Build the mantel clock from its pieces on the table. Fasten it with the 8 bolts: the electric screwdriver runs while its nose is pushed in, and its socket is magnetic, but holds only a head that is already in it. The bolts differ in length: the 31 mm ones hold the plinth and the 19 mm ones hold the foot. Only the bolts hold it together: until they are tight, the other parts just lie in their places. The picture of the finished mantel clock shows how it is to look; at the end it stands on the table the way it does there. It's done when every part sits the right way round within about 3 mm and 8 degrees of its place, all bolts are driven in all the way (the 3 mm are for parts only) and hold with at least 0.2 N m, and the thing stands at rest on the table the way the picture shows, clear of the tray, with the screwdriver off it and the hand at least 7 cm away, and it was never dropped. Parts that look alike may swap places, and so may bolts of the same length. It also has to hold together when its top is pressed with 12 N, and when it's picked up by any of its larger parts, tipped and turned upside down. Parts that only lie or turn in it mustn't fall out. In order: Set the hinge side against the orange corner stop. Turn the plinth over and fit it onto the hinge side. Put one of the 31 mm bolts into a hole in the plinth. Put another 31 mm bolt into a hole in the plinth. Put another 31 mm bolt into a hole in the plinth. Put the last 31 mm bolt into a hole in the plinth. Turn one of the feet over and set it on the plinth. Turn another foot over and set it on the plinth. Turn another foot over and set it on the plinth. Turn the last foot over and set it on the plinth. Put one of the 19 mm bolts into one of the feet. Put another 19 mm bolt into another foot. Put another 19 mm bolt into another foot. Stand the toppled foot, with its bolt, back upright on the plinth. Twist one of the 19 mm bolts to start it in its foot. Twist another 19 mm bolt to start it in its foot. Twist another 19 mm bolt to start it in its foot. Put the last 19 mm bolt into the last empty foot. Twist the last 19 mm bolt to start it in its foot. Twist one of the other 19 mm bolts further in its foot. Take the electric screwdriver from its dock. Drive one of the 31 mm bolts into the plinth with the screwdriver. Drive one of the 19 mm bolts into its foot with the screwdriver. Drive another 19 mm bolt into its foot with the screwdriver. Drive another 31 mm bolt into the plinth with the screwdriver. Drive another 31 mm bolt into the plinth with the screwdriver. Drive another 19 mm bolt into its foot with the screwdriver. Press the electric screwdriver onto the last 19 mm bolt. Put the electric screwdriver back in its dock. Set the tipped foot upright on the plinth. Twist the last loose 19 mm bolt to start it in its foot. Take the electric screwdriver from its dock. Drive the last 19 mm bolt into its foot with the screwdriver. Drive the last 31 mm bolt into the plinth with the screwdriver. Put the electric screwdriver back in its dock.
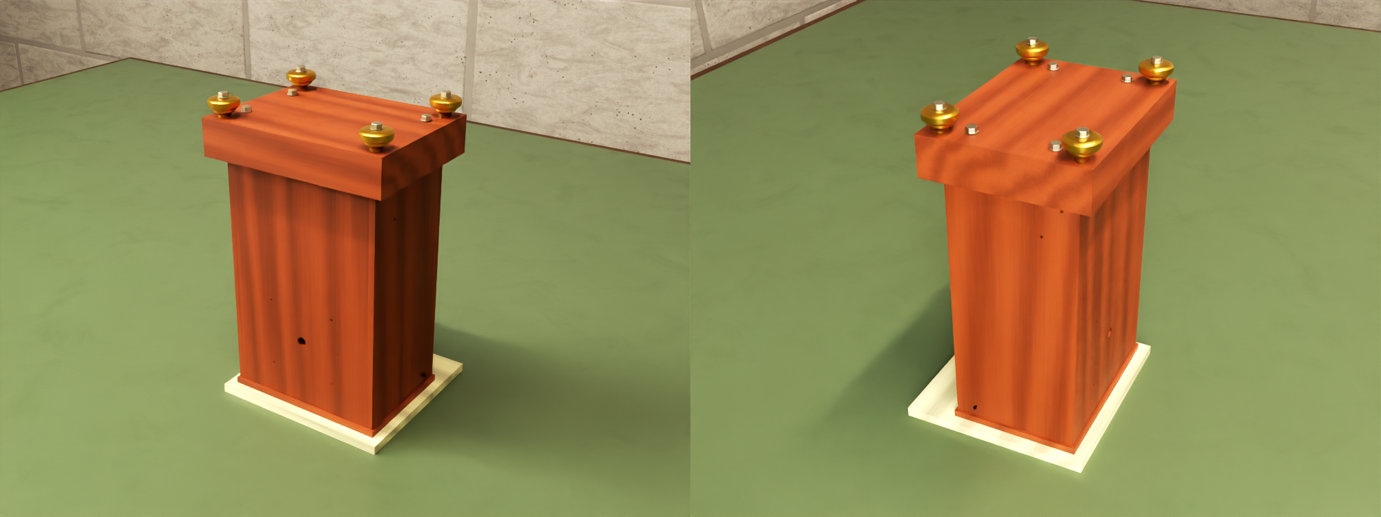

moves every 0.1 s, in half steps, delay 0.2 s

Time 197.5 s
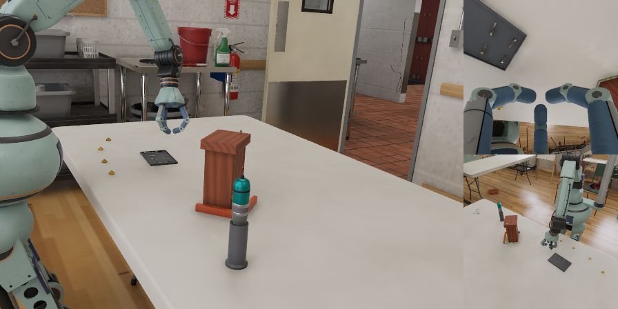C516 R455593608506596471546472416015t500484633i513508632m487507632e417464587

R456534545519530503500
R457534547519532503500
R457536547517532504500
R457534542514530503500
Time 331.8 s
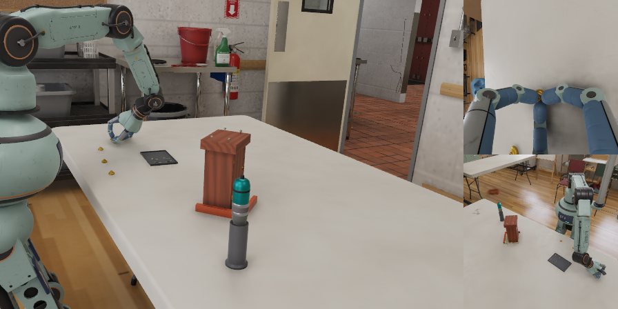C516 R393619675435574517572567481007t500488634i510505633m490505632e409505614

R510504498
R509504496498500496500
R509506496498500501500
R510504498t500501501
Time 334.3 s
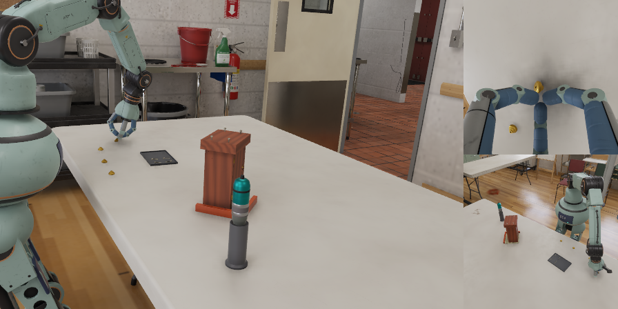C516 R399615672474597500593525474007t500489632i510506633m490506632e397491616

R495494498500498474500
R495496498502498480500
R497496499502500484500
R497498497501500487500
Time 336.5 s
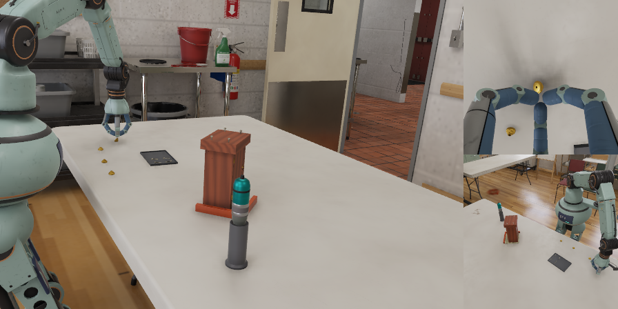C516 R397616673500600500597500474007t500489632i510506633m490506632e387487618

R504506498
R504504498
R506504498
R506502498
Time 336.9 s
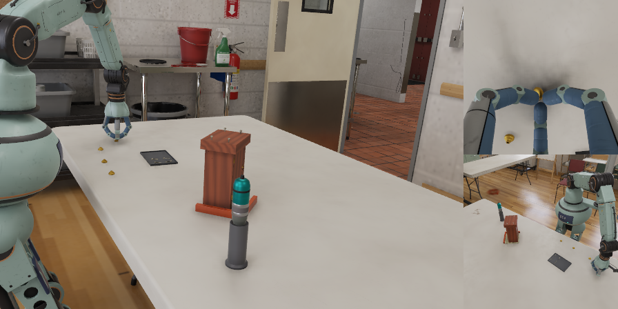C516 R397618673500600500597500474007t500489632i510506633m490506632e387489619

R506502499
R506502499
hold
R500502500
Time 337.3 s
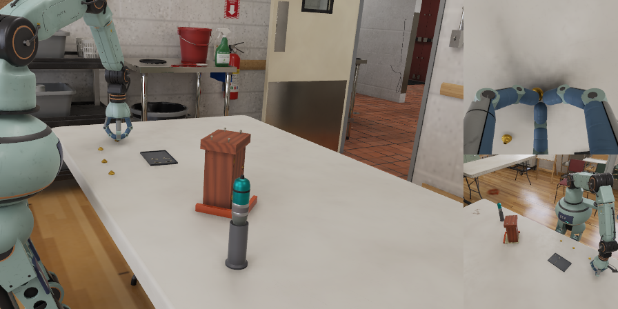C516 R399618673500600500597500474007t500489632i510506633m490506632e388489618

hold
R500498500t500499501
R500494500t500497501i502500500m499501500
R500490500
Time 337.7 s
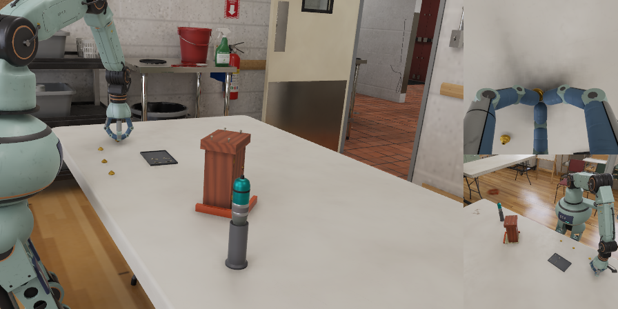C516 R399619673500600500597500474007t500489632i510506633m490506632e388489618

R498488501t500495500i504502500m496503500
R496490500t500496500i504503500m496503500
R496492500t500496500m496502500
R496494502t500495500i505503500m495503500
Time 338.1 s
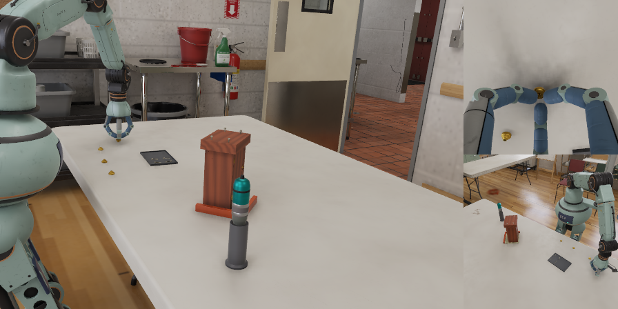C516 R399616673500600500597500474013t500485633i513507633m488507632e388487618

R498496501
hold
R500498500
hold
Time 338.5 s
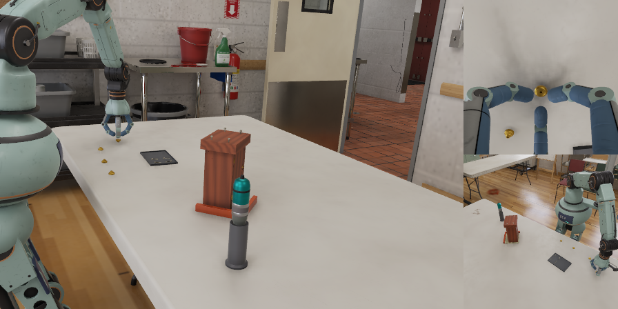C516 R398615673500600500597500474025t500480633i517510633m483510632e387486618

hold
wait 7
R500504500
R500518500
R501530502
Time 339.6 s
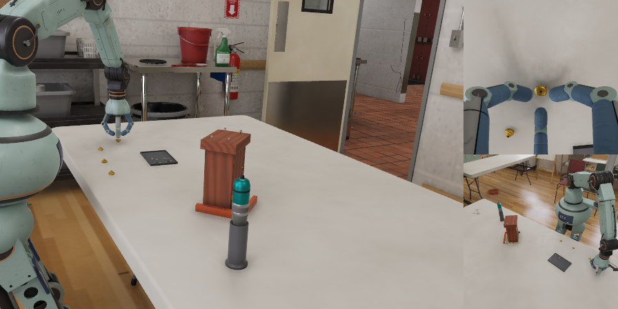C516 R398615673500600500597500474026t500479633i518510633m482511632e387487618

R501528502
R500522500
R500512500
hold
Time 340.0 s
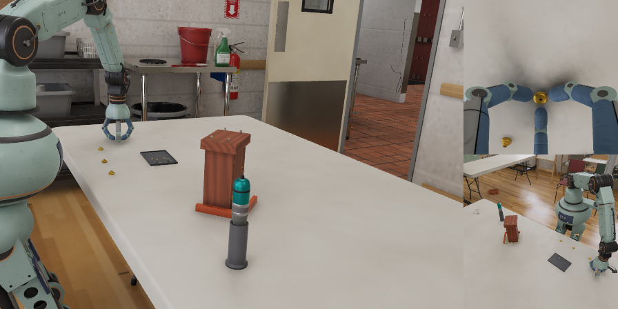C516 R398621673500600500597500474026t500479633i518510633m482511632e388491619

hold
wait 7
R500498500
Rt500506500i496498500m504498500
hold
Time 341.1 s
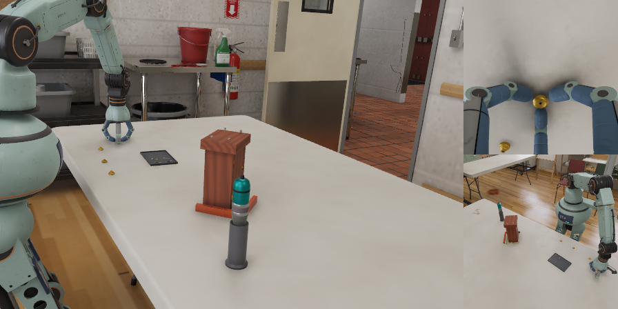C516 R398621673500600500597500474026t500479633i518510633m482511632e388491619

Ri496498500m504498500
Rt500504500i496497500m504497500
Rt500499500i500499500m504497500
R500502500t500500499i498499499m501499499
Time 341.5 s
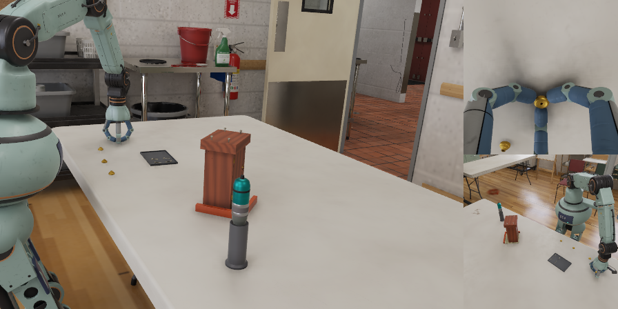C516 R398621673500600500597500474017t500485633i515509633m486509633e388491619

Rt500502497i495498496m504498497
Rt500504497i494497496m504498496
Rt500504498
hold
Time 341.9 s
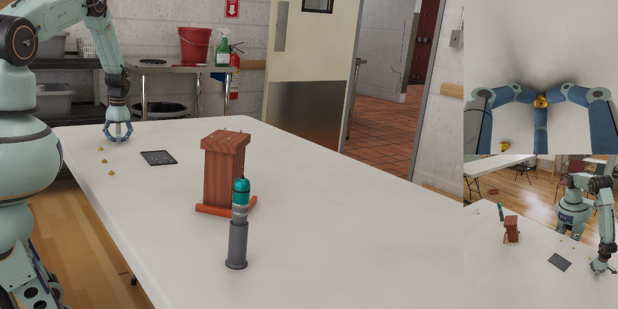C516 R398621673500600500597500474015t500485632i514508632m487508632e388491619

hold
hold
hold
hold
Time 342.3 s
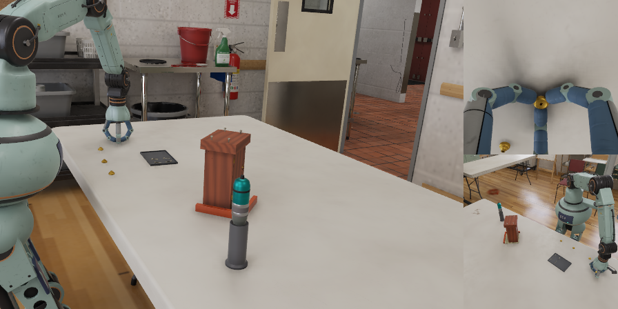C516 R398621673500600500597500474015t500485632i514508632m487508632e388491619

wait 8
R502492499i495497497
R502474495498502501500
R514462481496504502500
R532460458494508502500
R547460438491512504500
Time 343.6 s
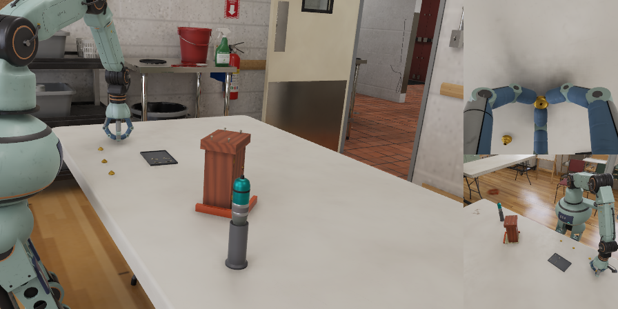C516 R399617671499600499596500473015t500485632i514508632m487508632e389487618

R556458428489514505500
R557460425491516504500
R556462422491516504500
R557464421491518504500
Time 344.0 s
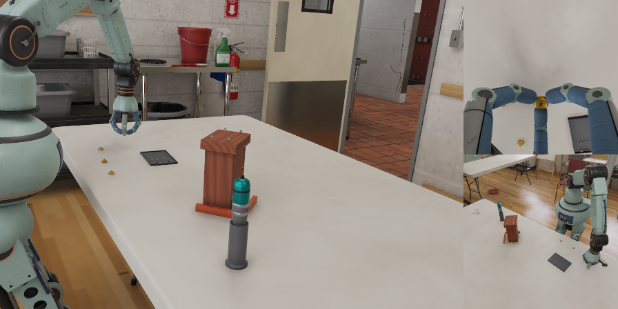C516 R410608657496600493593502463015t500485632i514508632m487508631e396476610

R556464422491518504500
R554464424493518503500i496496497
R555466426493520503500
R557466425493522505500
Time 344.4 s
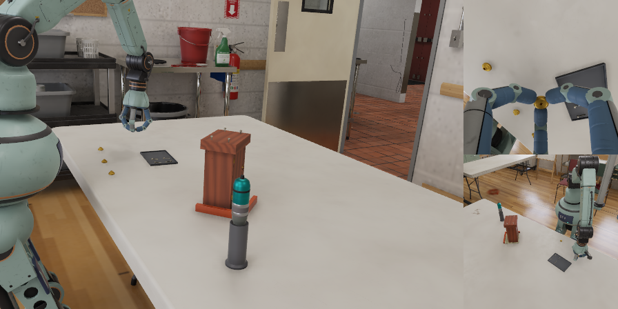C516 R422600639492599489587502451015t500485632i514508632m487508631e404467600

R558464423495522504500
R556462422496522502500m504497498
R554462422498522501500i495497497
R556462422498524501500
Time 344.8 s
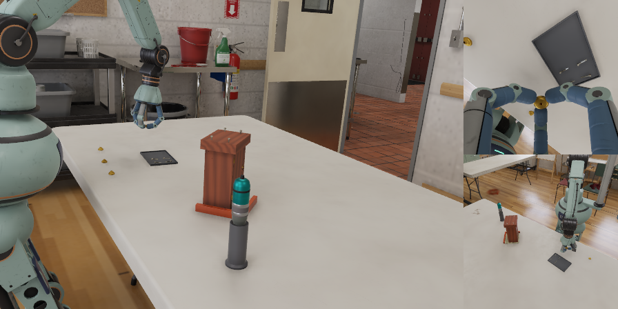C516 R435592622487598488577503437015t500485632i514507632m487508631e411460588

R554462422498524501500
R552460423500524500500
R553460425500524500500
R555460426499524498500t500504498
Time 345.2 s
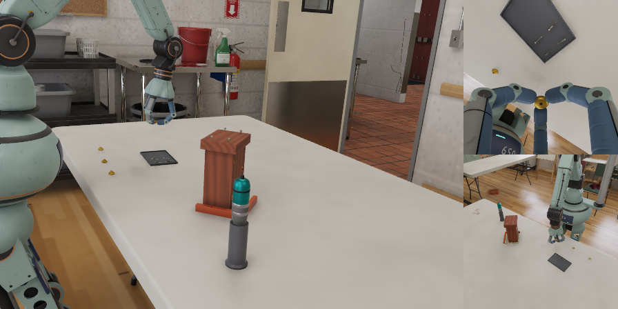C516 R446583605484598491564504423015t500485632i514507632m487507632e416453575

R555462426501524497500
R556462423503524497500
R557462421502524495500
R556462422502524495500
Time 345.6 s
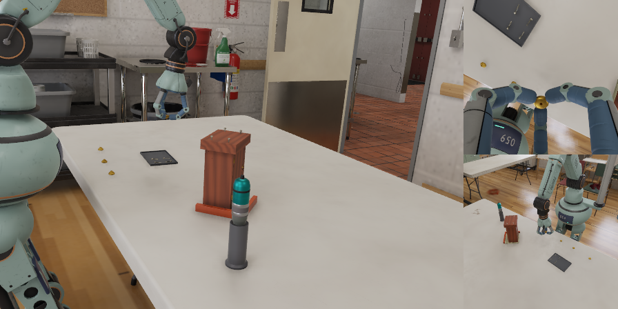C516 R459574588484599496549505413015t500485632i514507632m487507632e417448562

R554462422502524495500i495498498
R556464422502524495500
R556468422501524493500
R556474422501522493500i495497497
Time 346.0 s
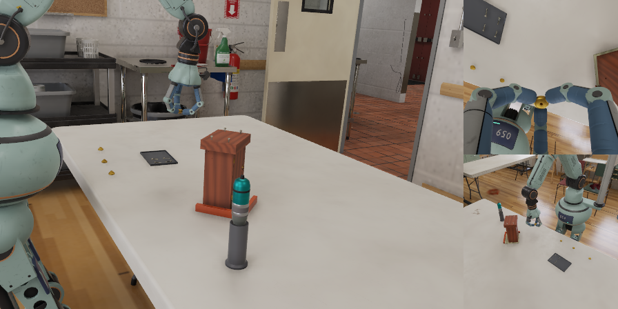C516 R471566571488599502532505405015t500485632i514508632m487507632e418444551

R556480422502522495500
R557488421500522496500
R560496417500520496500
R560506417501520497500
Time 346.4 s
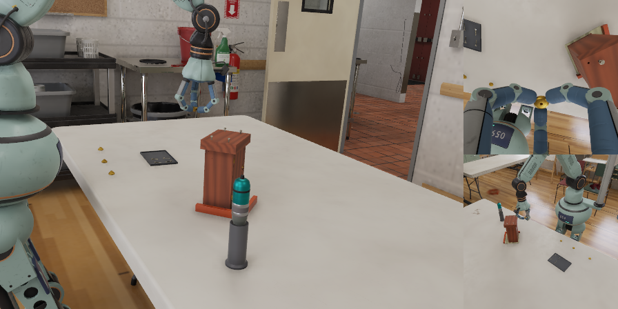C516 R484561553493600505515506401015t500485632i514508632m487507632e421445542

R559512416501520497500
R558514418500518496500i495496497m504498498
R555512420502516495500
R549510427502512495500
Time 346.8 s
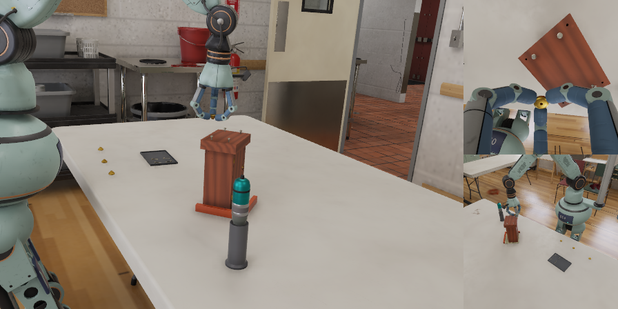C516 R497563535495600507500507400015t500485632i514508632m487507632e429451534

R542510436500510496500
R532514453500508496500
R521524473498506496500
R510526487
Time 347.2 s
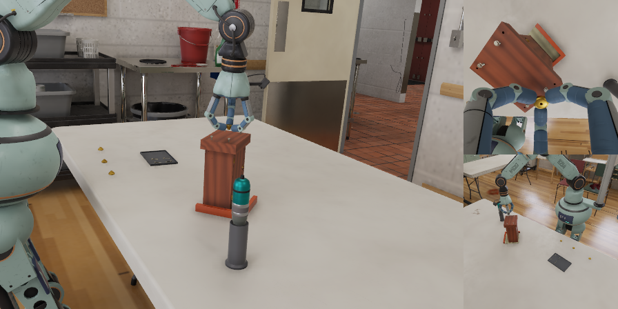C516 R506566521499600509492509401015t500485632i514507632m487508632e434457526

hold
hold
hold
hold
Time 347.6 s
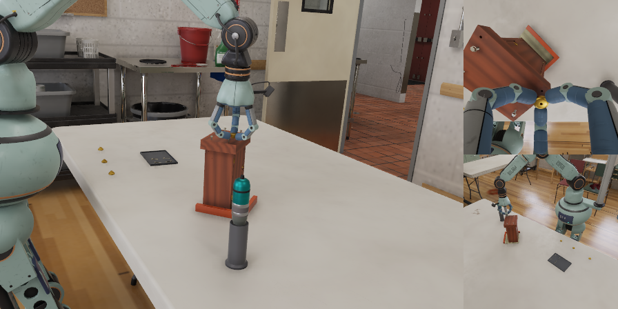C516 R507569519500600508491508401015t500485632i514507632m487508632e436459526

hold
hold
Ri495497497
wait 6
R502504499t500503498m505497497
R503510501
R505514502
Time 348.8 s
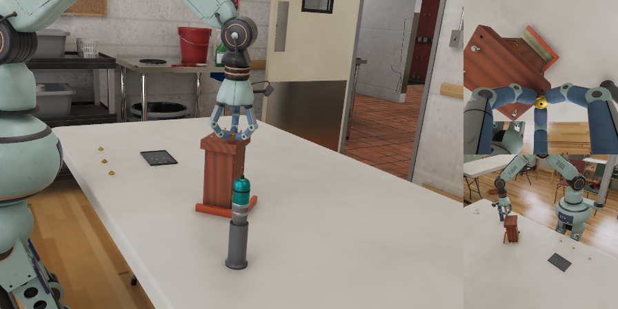C516 R507569519500600508491508401015t500485632i514507632m487508632e436459526

R503512501
R500510500
R498508501
R500506500
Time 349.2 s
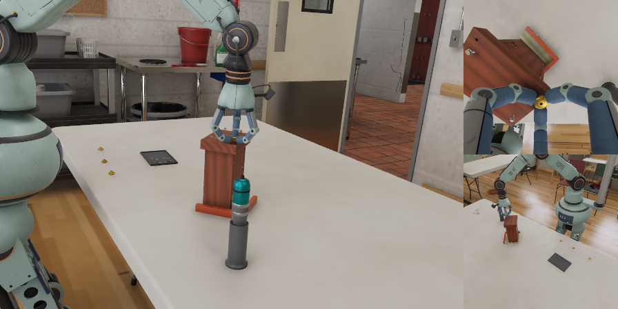C516 R508572519500600508491508401014t500485632i514507632m487507632e437460526

R500504500
R500502500
hold
R500502500
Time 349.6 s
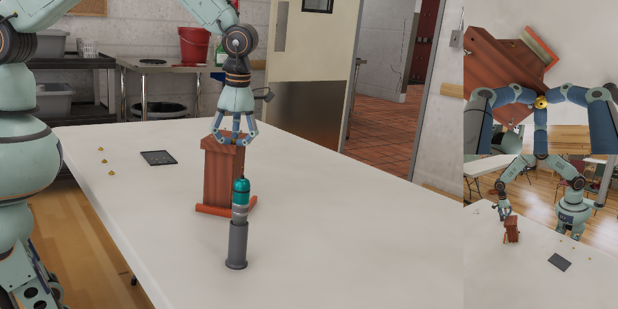C516 R508573519500600508491508401014t500485632i514507632m487507632e438461526

hold
hold
hold
hold
